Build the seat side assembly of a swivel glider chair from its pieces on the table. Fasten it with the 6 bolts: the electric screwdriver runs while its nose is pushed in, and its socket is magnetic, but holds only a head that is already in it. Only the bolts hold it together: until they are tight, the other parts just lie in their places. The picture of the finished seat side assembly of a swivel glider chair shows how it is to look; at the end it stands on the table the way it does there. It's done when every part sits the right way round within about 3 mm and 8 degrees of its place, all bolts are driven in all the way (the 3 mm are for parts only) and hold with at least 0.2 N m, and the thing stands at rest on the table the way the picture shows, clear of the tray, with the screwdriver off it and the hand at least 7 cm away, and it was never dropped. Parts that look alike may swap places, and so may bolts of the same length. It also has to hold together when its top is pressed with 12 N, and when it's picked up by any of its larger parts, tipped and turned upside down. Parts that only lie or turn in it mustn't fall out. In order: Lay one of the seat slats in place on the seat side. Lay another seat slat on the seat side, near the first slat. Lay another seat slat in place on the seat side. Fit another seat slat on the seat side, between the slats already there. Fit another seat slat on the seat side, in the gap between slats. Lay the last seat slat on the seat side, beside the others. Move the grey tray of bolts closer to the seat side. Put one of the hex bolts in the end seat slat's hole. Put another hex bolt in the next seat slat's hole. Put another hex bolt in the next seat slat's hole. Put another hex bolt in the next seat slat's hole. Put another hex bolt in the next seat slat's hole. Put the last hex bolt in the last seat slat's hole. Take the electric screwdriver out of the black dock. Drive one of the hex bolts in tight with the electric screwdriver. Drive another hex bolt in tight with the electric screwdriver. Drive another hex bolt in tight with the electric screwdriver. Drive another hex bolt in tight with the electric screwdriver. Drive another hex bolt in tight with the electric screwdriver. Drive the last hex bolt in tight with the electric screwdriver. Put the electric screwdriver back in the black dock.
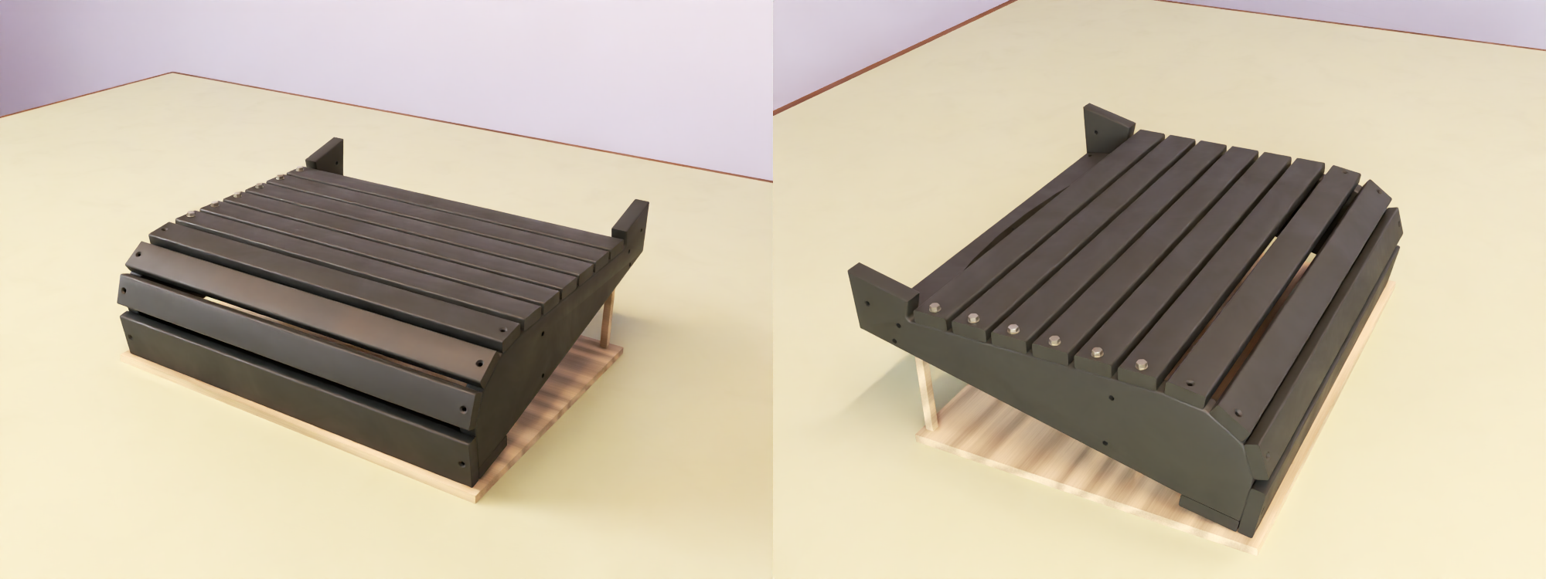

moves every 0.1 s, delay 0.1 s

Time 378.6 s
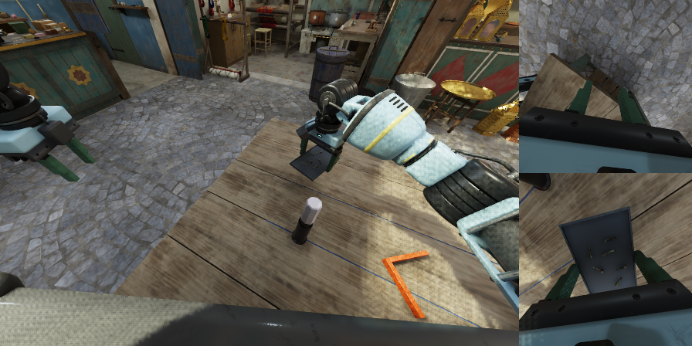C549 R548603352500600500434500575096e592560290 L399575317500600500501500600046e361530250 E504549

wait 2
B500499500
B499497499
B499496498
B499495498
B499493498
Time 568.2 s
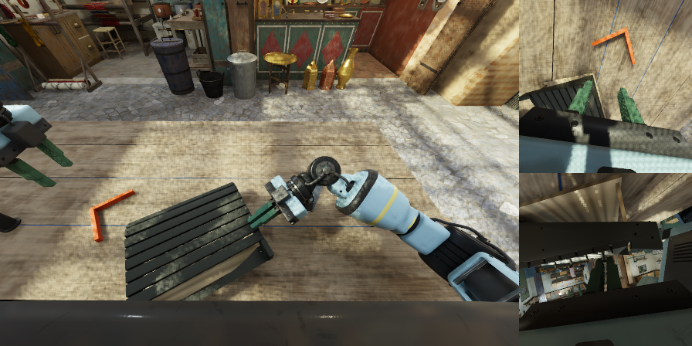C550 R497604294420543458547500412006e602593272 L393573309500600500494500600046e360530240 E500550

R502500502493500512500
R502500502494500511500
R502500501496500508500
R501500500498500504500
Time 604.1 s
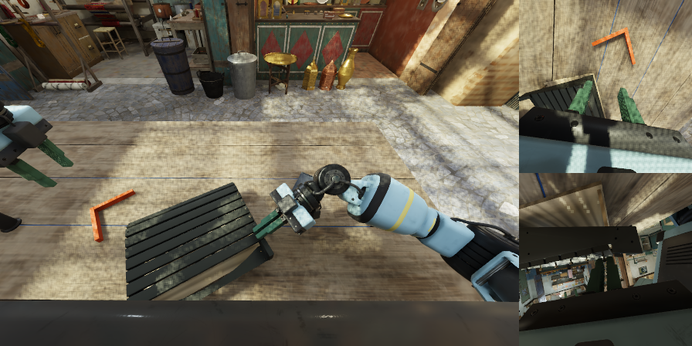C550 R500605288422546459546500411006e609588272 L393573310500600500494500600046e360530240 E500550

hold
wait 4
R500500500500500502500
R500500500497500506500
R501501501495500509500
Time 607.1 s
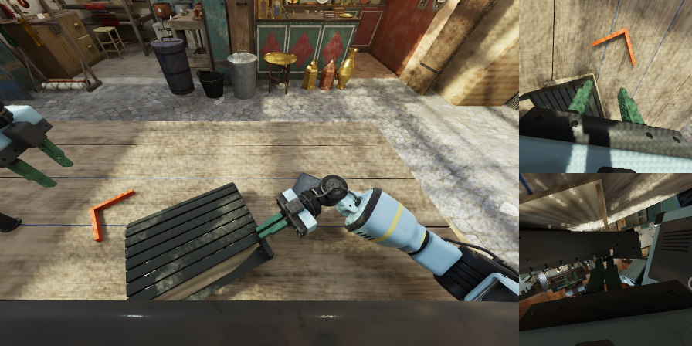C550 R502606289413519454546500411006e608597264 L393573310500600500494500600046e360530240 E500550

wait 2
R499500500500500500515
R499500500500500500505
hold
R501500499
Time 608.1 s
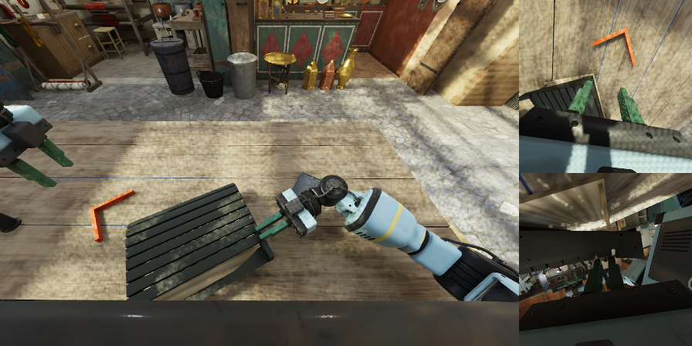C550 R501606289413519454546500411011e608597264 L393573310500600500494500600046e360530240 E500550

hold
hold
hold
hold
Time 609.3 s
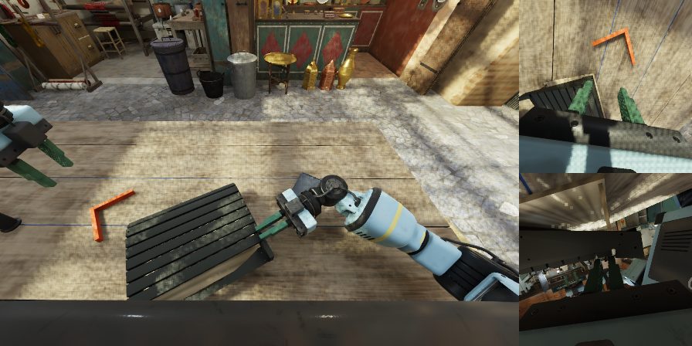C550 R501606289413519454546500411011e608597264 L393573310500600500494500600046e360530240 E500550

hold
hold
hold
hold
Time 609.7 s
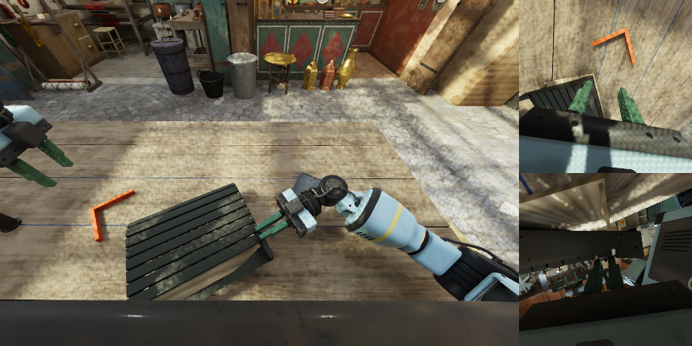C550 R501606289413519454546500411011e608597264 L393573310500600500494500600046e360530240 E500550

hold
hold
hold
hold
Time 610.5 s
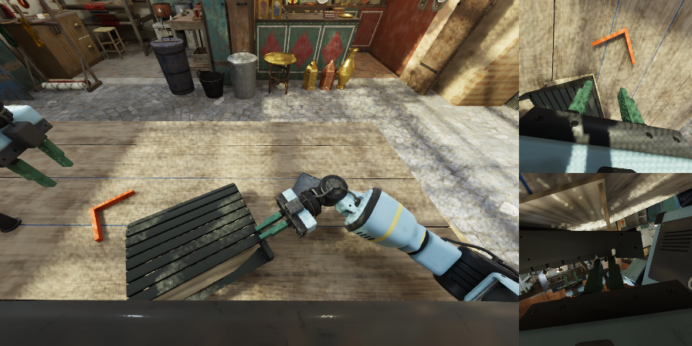C550 R501606289413519454546500411011e608597264 L393573310500600500494500600046e360530240 E500550

hold
hold
hold
hold
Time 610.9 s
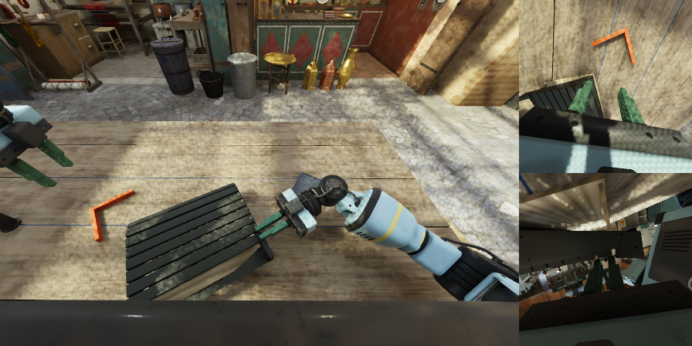C550 R501606289413519454546500411011e608597264 L393573310500600500494500600046e360530240 E500550

hold
hold
hold
hold
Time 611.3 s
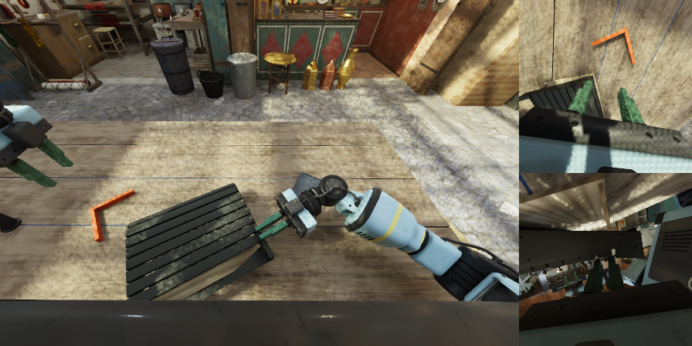C550 R501606289413519454546500411011e608597264 L393573310500600500494500600046e360530240 E500550

hold
hold
hold
hold
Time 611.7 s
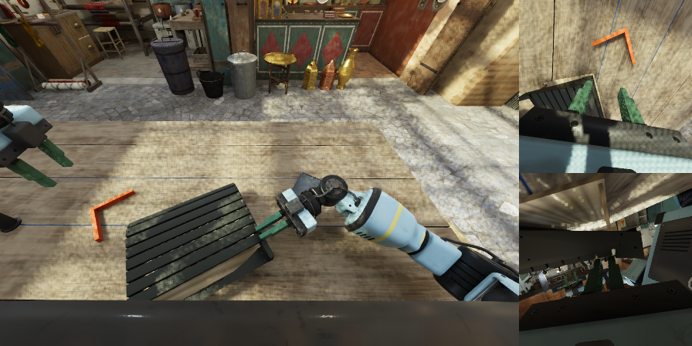C550 R501606289413519454546500411011e608597264 L393573310500600500494500600046e360530240 E500550

hold
hold
hold
hold
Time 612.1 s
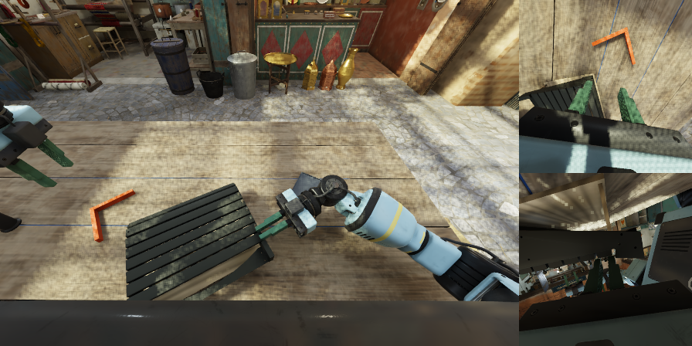C550 R501606289413519454546500411011e608597264 L393573310500600500494500600046e360530240 E500550

hold
hold
hold
hold
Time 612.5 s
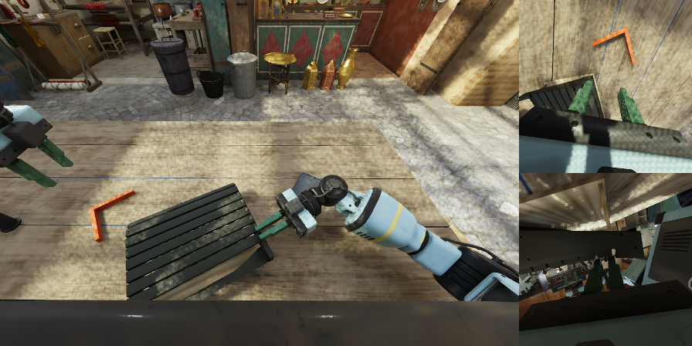C550 R501606289413519454546500411011e608597264 L393573310500600500494500600046e360530240 E500550

hold
hold
hold
hold
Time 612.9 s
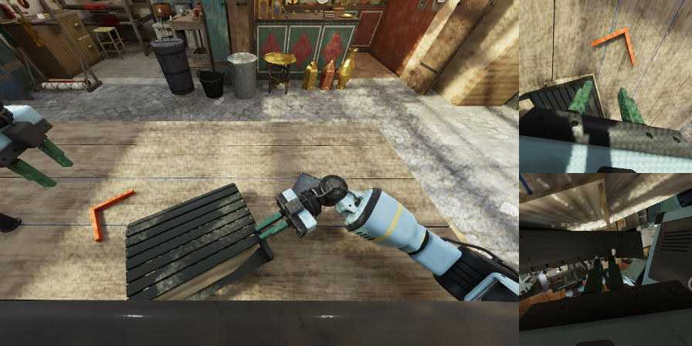C550 R501606289413519454546500411011e608597264 L393573310500600500494500600046e360530240 E500550

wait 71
R500499500
R502497501
R505494503
R510491505
R515487507
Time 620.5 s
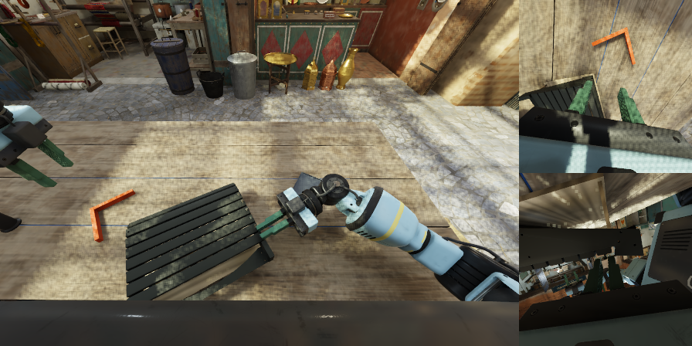C550 R502605290413519455546500411011e608596264 L393573310500600500494500600046e360530240 E500550

R518485509
R520484510
R521483509501499498500
R524483507503499495535
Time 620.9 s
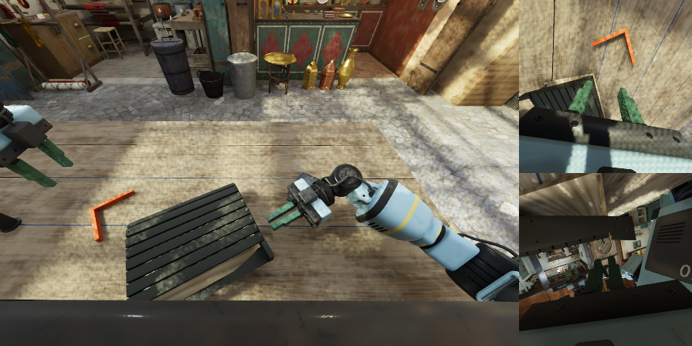C550 R510599293413519455546500411011e612593264 L393573310500600500494500600046e360530240 E500550

R531484506505500491500
R538486506507500487500
R544489506508500484500
R548491507509500482500
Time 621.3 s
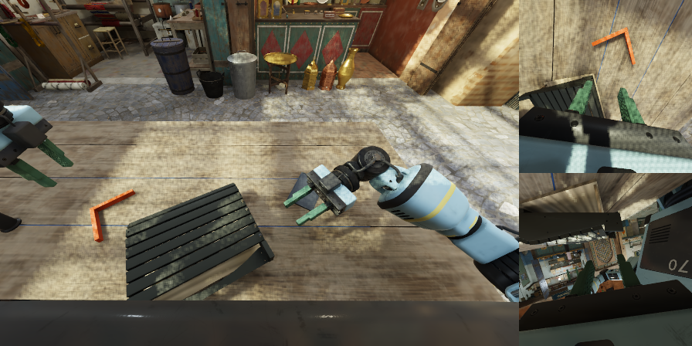C550 R523592296417533456547500412047e621583264 L393573310500600500494500600046e360530240 E500550

R550491507509500482500
R550490506509500482500e522467492
R550491507509500482500
R551491507509499482500
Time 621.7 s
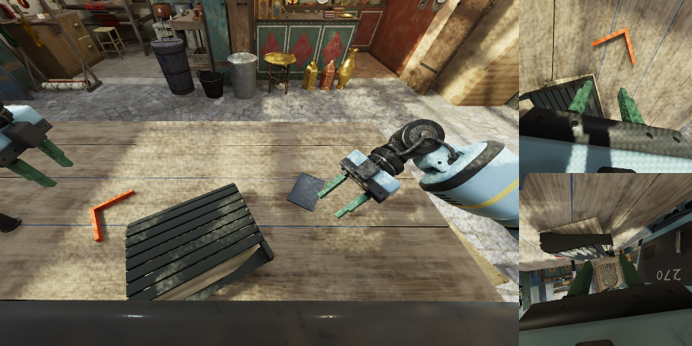C550 R544588299429559463546500411046e631569261 L393573310500600500494500600046e360530240 E500550

R551491507509499482500
R551490507509500481500
R551490507510500481500
R551489508510499482500
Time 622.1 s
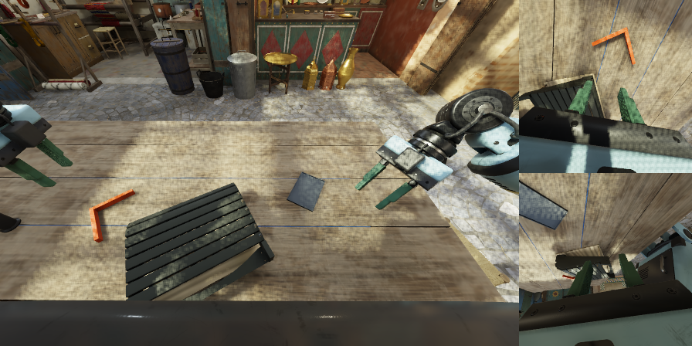C550 R566583302448581472546500411046e637559256 L393573309500600500494500600046e360530240 E500550

R552489508509499482500
R552489508509500481500e508482488
R553488508509500481500
R552488508509500482500
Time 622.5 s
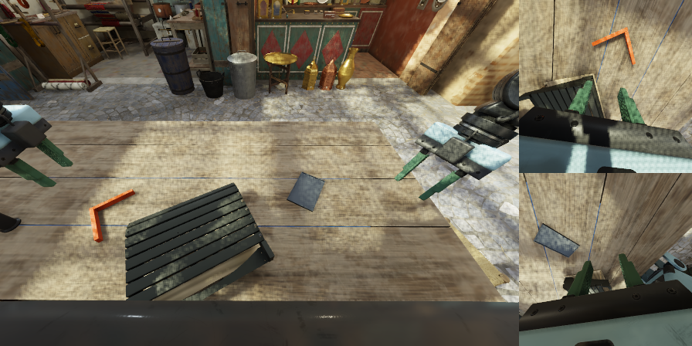C551 R588579305472595485546500411046e641551251 L393573310500600500494500600046e360530240 E500550

R547489507509500484500
R539491506507500486500
R527494505505500490500
R515496504503499494500
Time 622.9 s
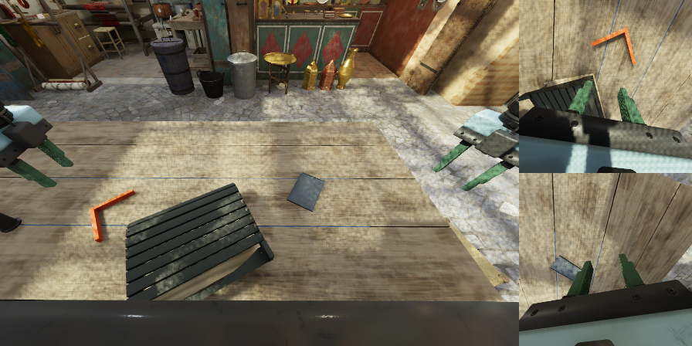C550 R608574308495600497546500411046e644547246 L393573310500600500494500600046e360530240 E500550

R507498502
R502500500500500499500
hold
hold
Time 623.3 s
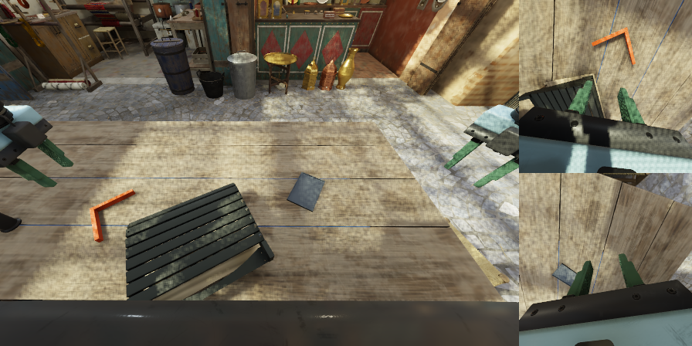C550 R613573309500600499547499412046e644547245 L393573310500600500494500600046e360530240 E500550

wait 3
B500503500
B499510500
B497518500
B496524500
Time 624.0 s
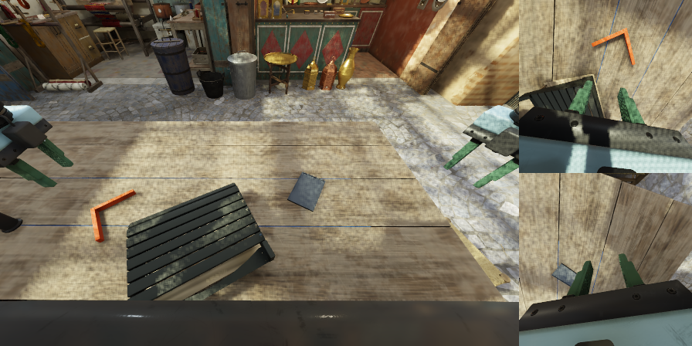C551 R612573309500600499547499412046e643547245 L393573310500600500494500600046e359530240 E500550

B496525500
B497522500
B498515500
hold
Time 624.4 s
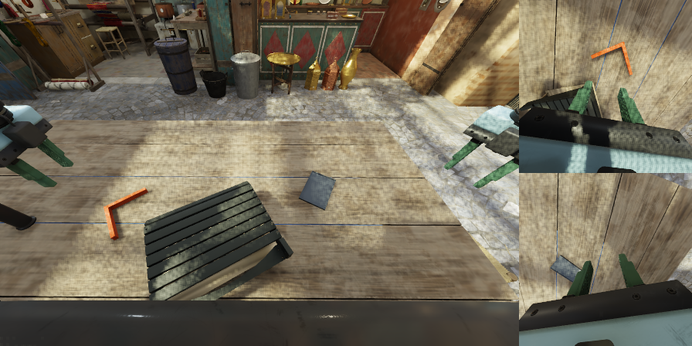C550 R613573309500600499547499412046e645547245 L393573310500600500494500600046e361530241 E500550

hold
hold
hold
hold
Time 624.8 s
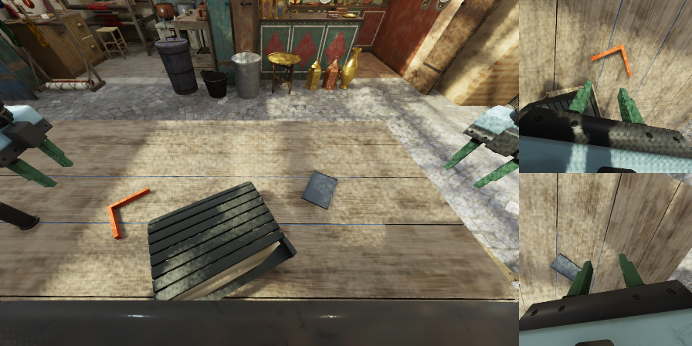C550 R613573309500600499547499412046e644547245 L393573310500600500494500600046e360530240 E500550

hold
hold
hold
hold
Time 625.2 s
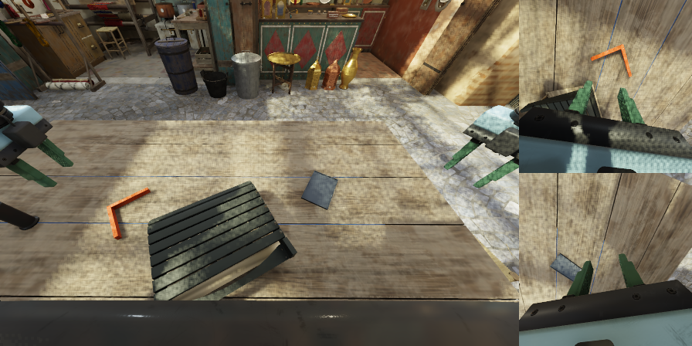C550 R613573309500600499547499412046e644547245 L393573310500600500494500600046e360530240 E500550

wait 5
E508500
E528500
E551500
E561500
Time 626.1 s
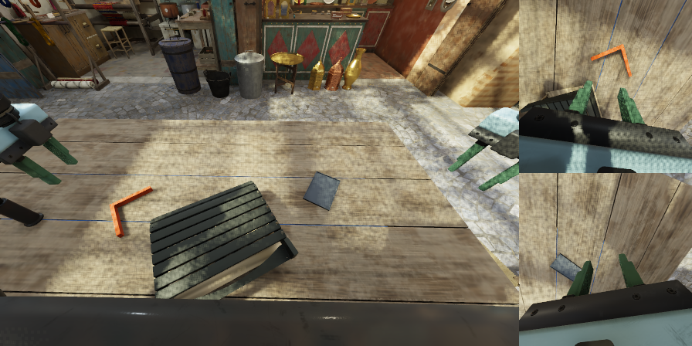C550 R615573305500600499544499410046e644547241 L396573313500600500497500600046e360530245 E502550

E548500
hold
hold
hold
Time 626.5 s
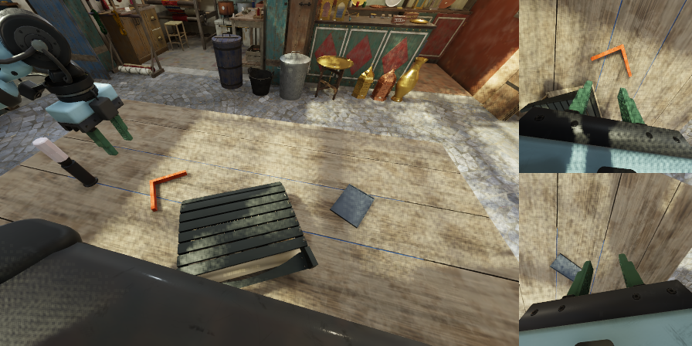C550 R629573280500600499524499403046e643547210 L416573334500600500519500598046e367530275 E514550

hold
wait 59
L498500500500500500520
L493501502
L486501504500499500500
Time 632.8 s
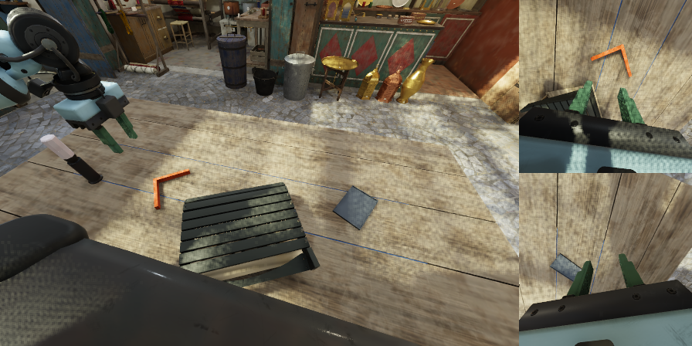C550 R629573278500600499522499403046e643547209 L417573335500600500520500598047e367530276 E515550

L474502507500497500500
L463503509500496500500
L455503511500496500500
L452503513500496500500
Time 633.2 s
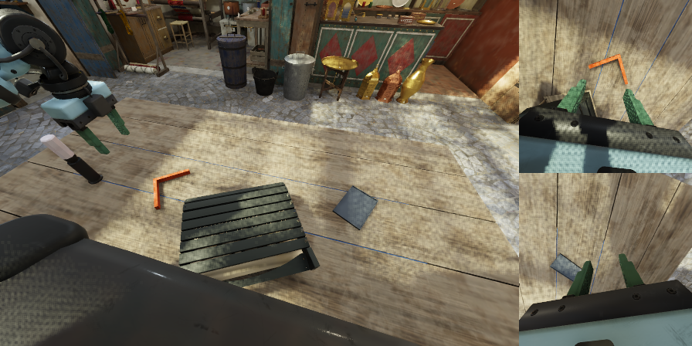C550 R629573278500600499522499403046e643547209 L406574338500600500516500599066e365532273 E515550

L451503513500496500500
L451504513500496501500
L450505512500496501500
L450505512500496501500
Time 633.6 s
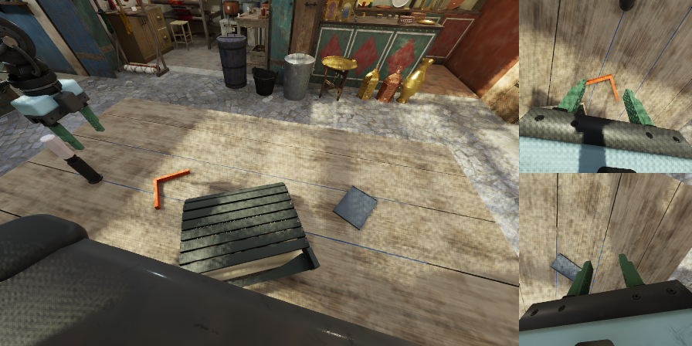C550 R629573278500600499522499403046e643547209 L385575343500600500510500599066e363535271 E515550

L450504513501496501500
L451504513501496501500e504493507
Re500500500 L451504512500495500500
L452503512500495500500e510492516
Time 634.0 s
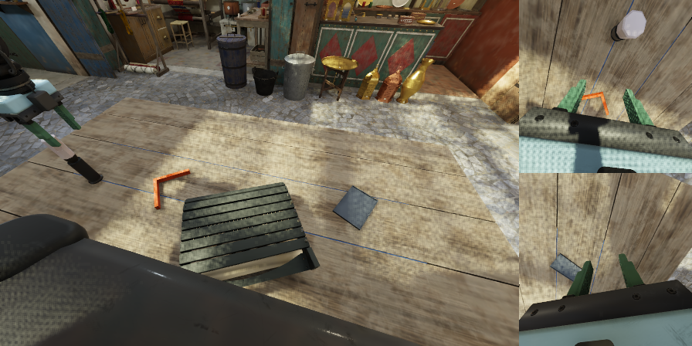C551 R629574279500600499522499403046e643547209 L364578349500600500504500600066e364535272 E515550

L455504511500496501500
L463501512501497501500
L474503508
L485500506
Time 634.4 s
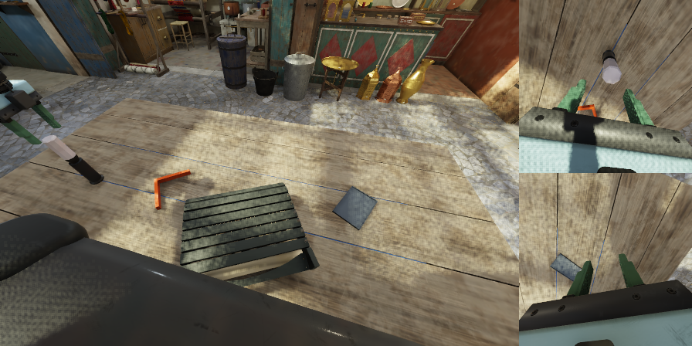C550 R629574279500600499522499403046e643547209 L345580353500600500498500600066e370533281 E515550

hold
L499500501500499501500
hold
hold
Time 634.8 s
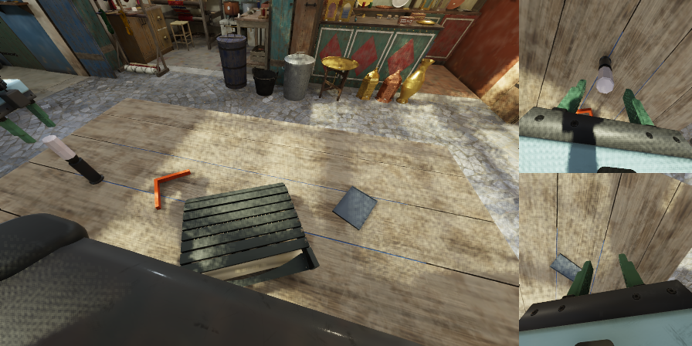C550 R629574279500600499522499403046e643547209 L341580354500600500497500600066e372532284 E515550

hold
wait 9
L500502500
L500504500
L500509500
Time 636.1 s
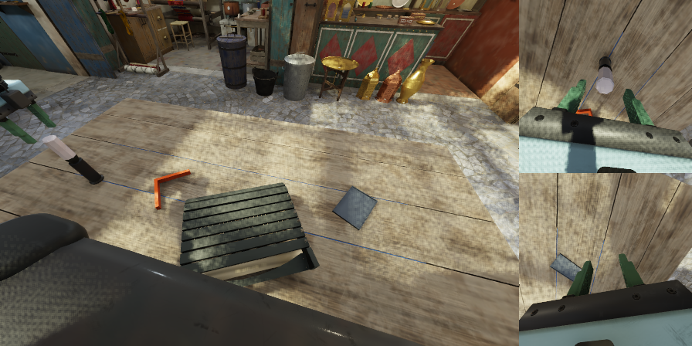C550 R629574279500600499522499403046e643547209 L341580354499600500497500600066e372532284 E515550

L500513500
L500516500
L501519500500500500480
L501521500
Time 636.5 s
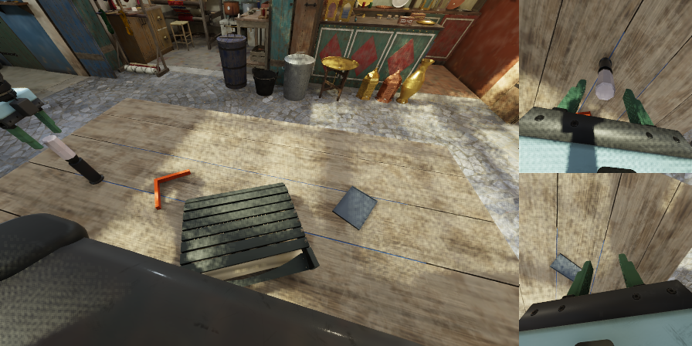C550 R629574279500600499522499403046e643547209 L341586354499600500497500600066e372534284 E515550

L500523500
L499523500
L500523500
L500521500
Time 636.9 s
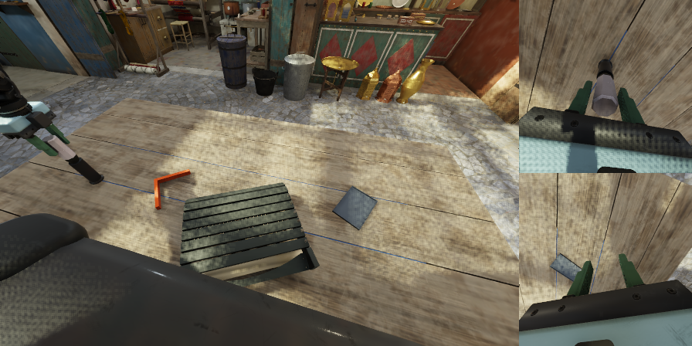C550 R629574279500600499522499403046e643547209 L341596354499600500497500600046e371537283 E515550

L500518500
L500512500
L500508499
hold
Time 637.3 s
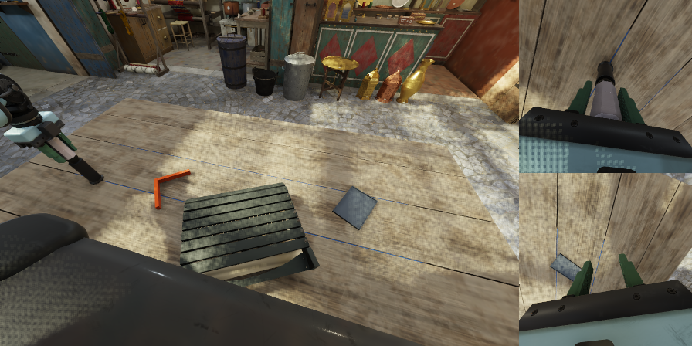C550 R629574279500600499522499403046e643547209 L341603354499600500497500600046e371540284 E515550

L500501500
hold
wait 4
L500502500500499500500
L500503500
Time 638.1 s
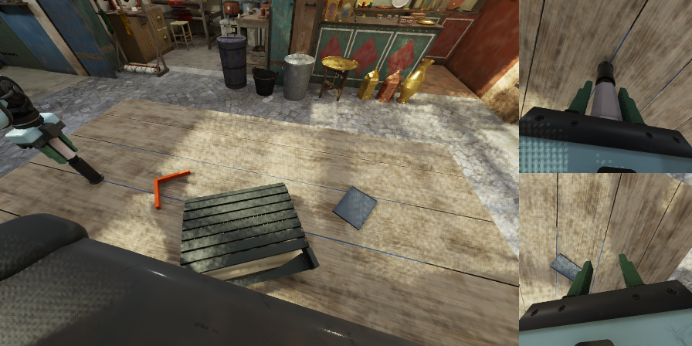C550 R629574279500600499522499403046e643547209 L341603354499600500497500600046e371540284 E515550

L500504500
L500504501
L500503500
L500500500
